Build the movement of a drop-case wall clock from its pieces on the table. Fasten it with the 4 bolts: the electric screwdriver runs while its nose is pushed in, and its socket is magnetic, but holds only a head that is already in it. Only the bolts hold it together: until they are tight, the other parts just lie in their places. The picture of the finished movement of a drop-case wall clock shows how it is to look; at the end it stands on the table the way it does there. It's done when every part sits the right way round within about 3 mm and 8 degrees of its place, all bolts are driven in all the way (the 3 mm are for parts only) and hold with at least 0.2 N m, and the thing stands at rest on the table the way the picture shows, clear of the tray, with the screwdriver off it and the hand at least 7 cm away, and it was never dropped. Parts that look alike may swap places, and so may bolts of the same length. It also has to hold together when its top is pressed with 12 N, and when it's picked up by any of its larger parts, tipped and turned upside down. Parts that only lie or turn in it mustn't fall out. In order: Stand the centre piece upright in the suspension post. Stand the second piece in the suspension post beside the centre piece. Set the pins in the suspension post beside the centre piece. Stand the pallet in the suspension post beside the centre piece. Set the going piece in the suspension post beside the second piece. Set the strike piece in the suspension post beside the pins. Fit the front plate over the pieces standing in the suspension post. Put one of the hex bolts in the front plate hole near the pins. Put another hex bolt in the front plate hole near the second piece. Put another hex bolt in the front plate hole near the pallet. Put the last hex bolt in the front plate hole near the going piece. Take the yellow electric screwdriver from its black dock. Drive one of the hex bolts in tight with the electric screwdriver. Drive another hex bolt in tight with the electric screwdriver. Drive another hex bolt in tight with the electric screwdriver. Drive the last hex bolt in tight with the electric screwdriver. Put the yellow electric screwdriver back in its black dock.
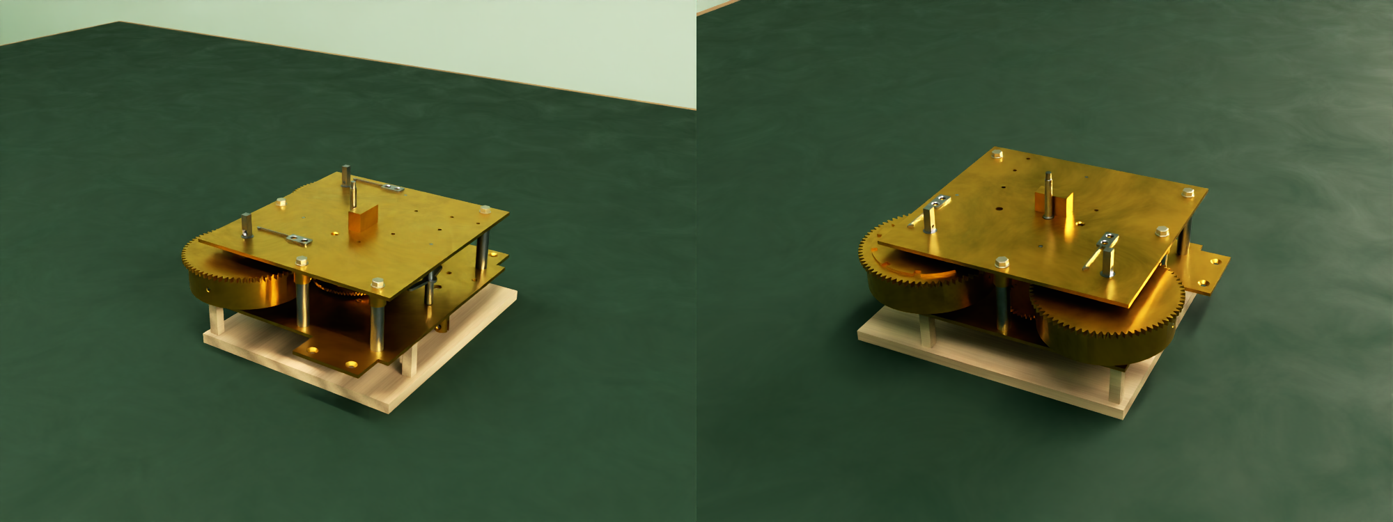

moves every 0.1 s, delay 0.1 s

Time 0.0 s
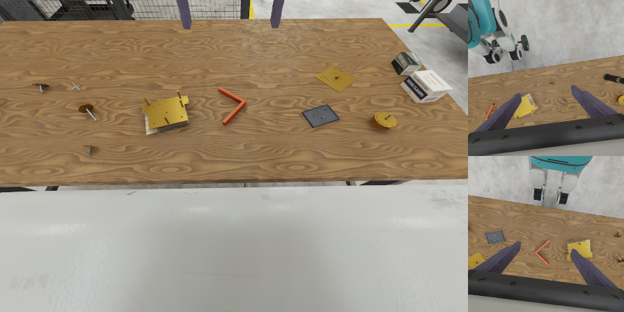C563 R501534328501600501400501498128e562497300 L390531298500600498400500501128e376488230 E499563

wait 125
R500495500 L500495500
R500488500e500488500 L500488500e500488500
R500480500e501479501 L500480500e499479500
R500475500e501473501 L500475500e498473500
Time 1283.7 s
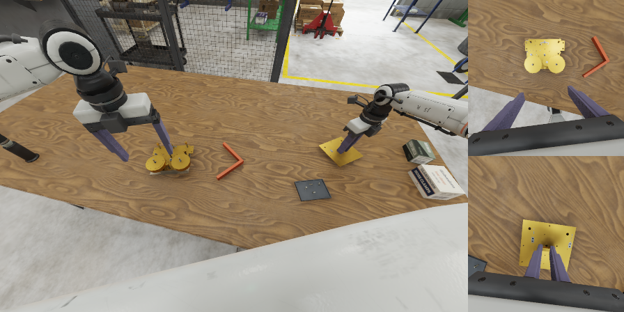C554 R614633355501600500592500540019e622546284 L439593321499600503598500518110e384532267 E488554

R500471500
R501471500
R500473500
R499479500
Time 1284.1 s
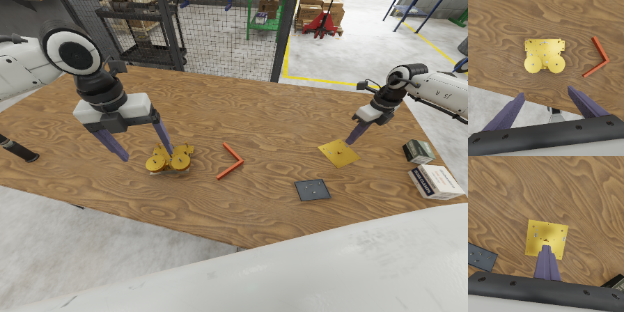C554 R614620355501600500592500540000e624542283 L439593321499600503598500518110e384532267 E488554

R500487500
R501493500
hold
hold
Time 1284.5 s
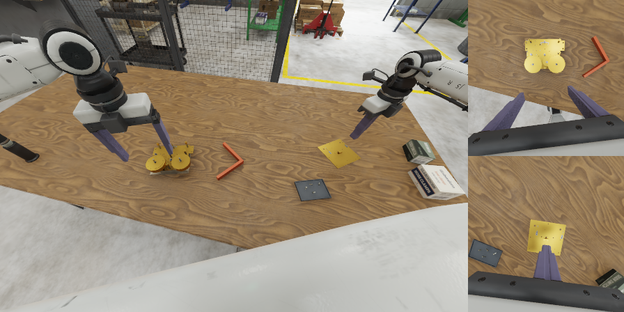C554 R614615355501600499592500540000e624541283 L439593321499600503598500518110e384532267 E488554

R500500500
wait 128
R500502500
R500505500
R499511500500500500532
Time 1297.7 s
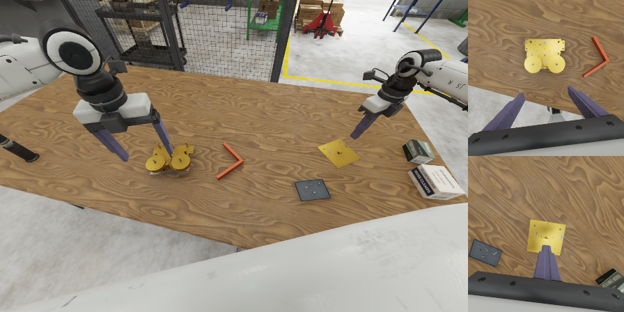C554 R614616355501600499592500540000e624542283 L439593321499600503598500518110e384532267 E488554

R499518500
R499523501
R499526501
R500526501
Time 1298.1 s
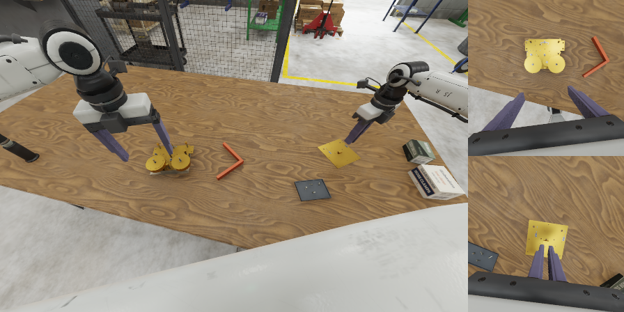C554 R614625356501600499592500540032e623544284 L439593321499600503598500518110e384532267 E488554

R501523500
R501518500
R500512499
R500506500
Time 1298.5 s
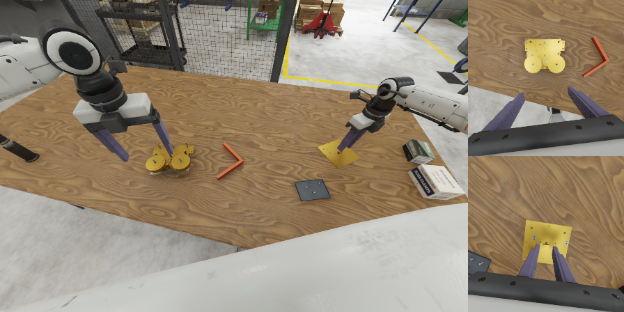C554 R614633356500600499592500540032e621547285 L439593321499600503598500518110e384532267 E488554

hold
hold
hold
R501500500500501501500
hold
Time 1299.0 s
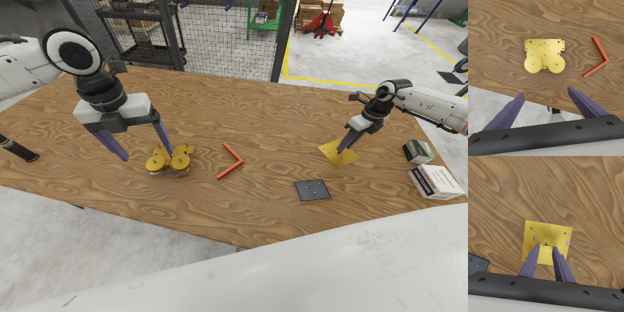C554 R614634356500600499592500540032e621547285 L439593321499600503598500518110e384532267 E488554

R500500500500500500500
hold
hold
hold
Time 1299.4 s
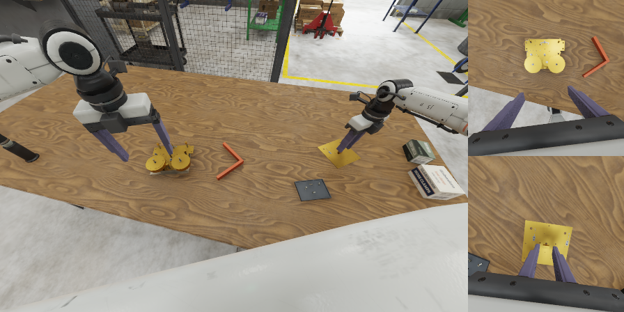C554 R614634356500600499592500540032e621547285 L439593321499600503598500518110e384532267 E488554

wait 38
R500502500
R500505499
R500509499
R499512499
R498513499
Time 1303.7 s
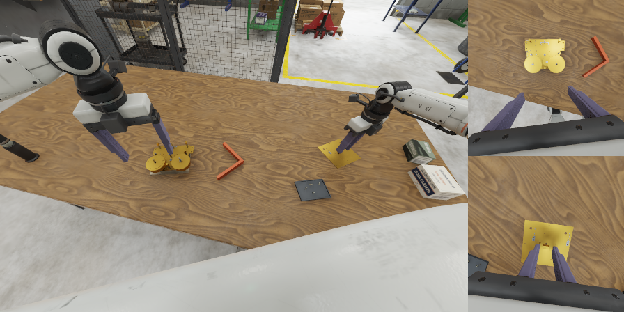C554 R614637355500600499592500539032e621549285 L439593321499600503598500518110e384532267 E488554

R499512500
R500508501
R501505500
hold
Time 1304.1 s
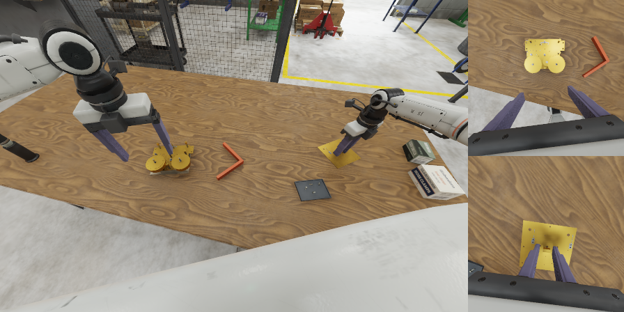C554 R614641355500600499592500539032e620550286 L439593321499600503598500518110e384532267 E488554

hold
R500501500500500500468
hold
hold
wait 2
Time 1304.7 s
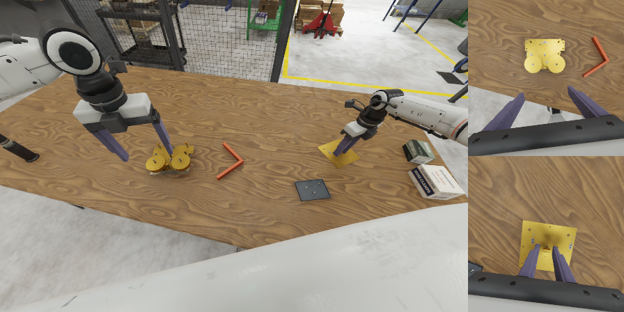C554 R614641355500600499592500540020e620550286 L439593321499600503598500518110e385532267 E488554

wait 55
R500500499
R500497499
R500493499
R499486501
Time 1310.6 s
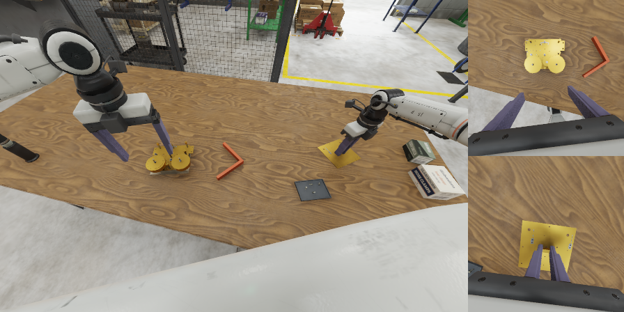C554 R614641355500600499592500540018e620550285 L439593321499600503598500518110e384532267 E488554

R499479501
R500473500
R501470499
R500468499
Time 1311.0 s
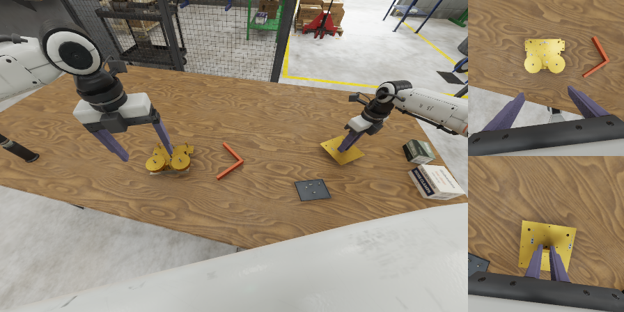C554 R614631355500600499592500539018e623546283 L439593321499600503598500518110e384532267 E488554

R499469499
R500471500
R501476501
R501483501
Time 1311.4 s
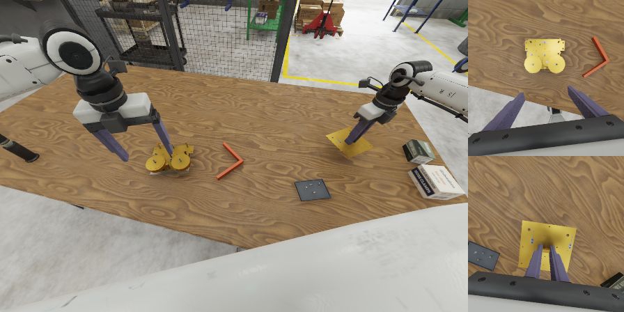C554 R614619355500600499592500540018e624542282 L439593321499600503598500518110e384532267 E488554

R500489500
hold
hold
hold
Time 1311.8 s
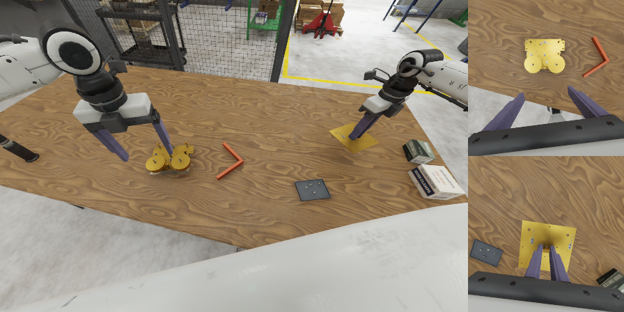C554 R614615355500600499592500540018e624542282 L439593321499600503598500518110e384532267 E488554

hold
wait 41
R499499501 B499500503
R496499504500499500500 L497500498500499500500 B496500510
R489498508500497500500 L492500495500498500500 B491500520
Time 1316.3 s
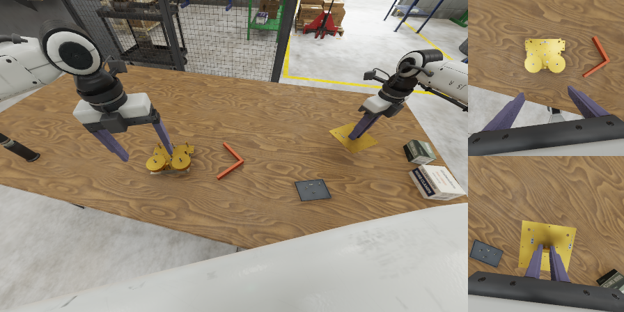C554 R614615355500600499592501540018e623542283 L438593320499600503598500518110e384532267 E488554

R482498512500496499500 L487500491500497500500 B487500530
R478498514501496499500 L485500489500496500500 B483499539
R479499514500496500500 L485500490500496500500 B479499547
R480499514500496500500 L486499490500496500500 B476499555
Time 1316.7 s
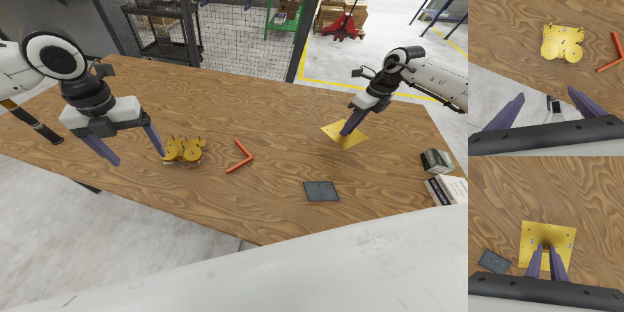C554 R605615361500600499589501545018e619543289 L432593316499600502597500523110e380533261 E488554

R480498513501496500500 L487499490500496500500 B473499562
R480498512501497500500 L487500491500496500500 B470498568
R484498509501497500500e490497510 L490500491500497500500 B468498572
R487498507 L492499492500498500500 B467497576
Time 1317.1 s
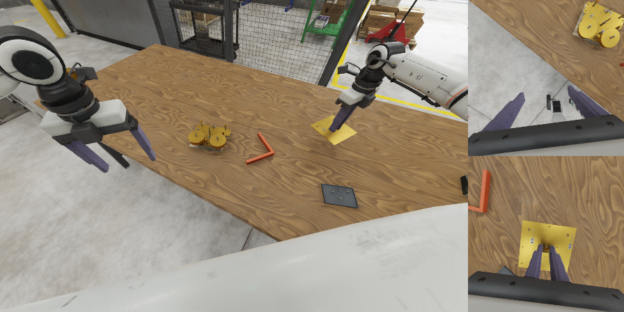C554 R597616366500600499587500550018e613545295 L427594312499600503596500529110e376533256 E488554

R489499506500498500500 L493500494500498500500 B466497578
R491500505 L495501495 B466497580
R494499503501499500500 L497500497 B466498579
B466498578
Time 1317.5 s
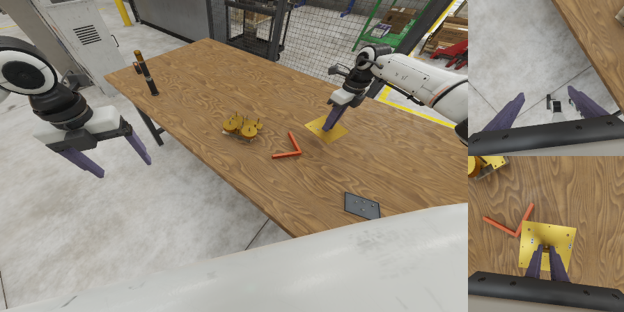C554 R593617369500600499585500552018e611545297 L425595311499600503595500531110e374534253 E488554

R502499499 L501499500 B467498575
R505499498500501500500 L503499502 B469498571
R509499496500502500500 L505500505500501500500 B472498566
R512499494500502500500 L507500506500502500500 B475498560
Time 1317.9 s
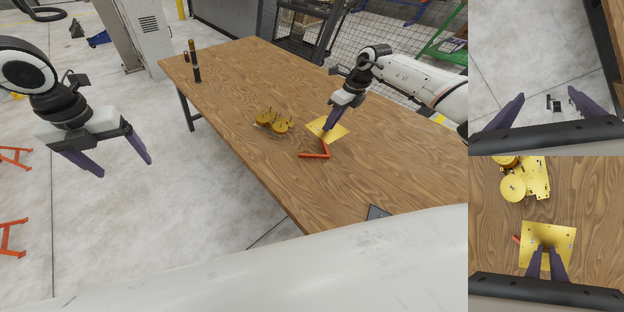C554 R595617368501600499586500551018e612545296 L426595312499600503595500530110e375534254 E488554

R514499492500502500500 L509500507500503500500 B477499552
R516500490500503501500 L511500508500503500500 B480499544
R518499488500504501500 L511500508500503500500 B484499536
R519499488500504500500 L513500509500504501500 B489500527
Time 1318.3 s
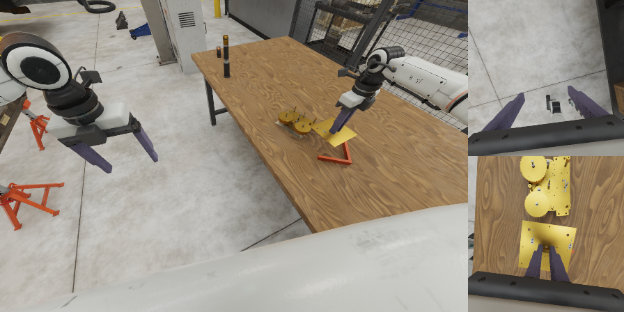C554 R602617364500600499588500547018e617545292 L430594315500600503597500526110e378534259 E488554

R521500487500504500500 L514500510500504501500 B493500517
R522500485500504500500 L514500511500504500500 B497500507
R522499484500504500500 L515500510500504500500 B503500501
R517499487500503500500 L513500508500503500500 B512500500
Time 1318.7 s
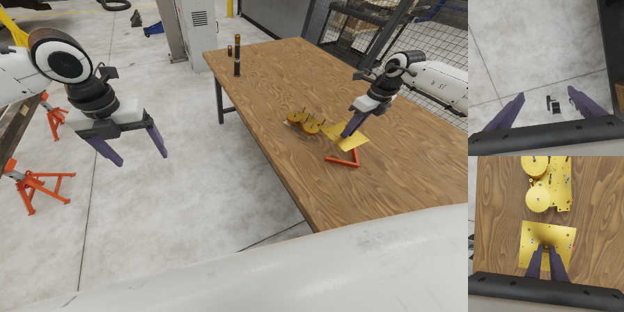C554 R611617357500600500591500541018e622544285 L437594319499600503598500520110e383534266 E488554

R509500493 L507501506500502500500 B520500500
R503500498499501500500 B528500500
B536500500
R501499500 L501500501 B544500501
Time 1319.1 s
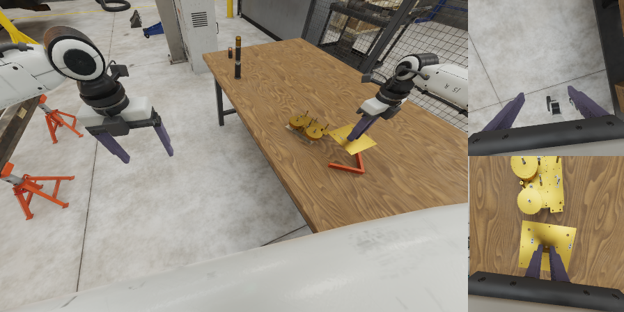C554 R614617355500600499592500540018e624543283 L439594321499600503598500518110e384534267 E488554

R500499501 L500501501 B550500501
L500501501 B556500500
R500499500 B560500500
B564500500
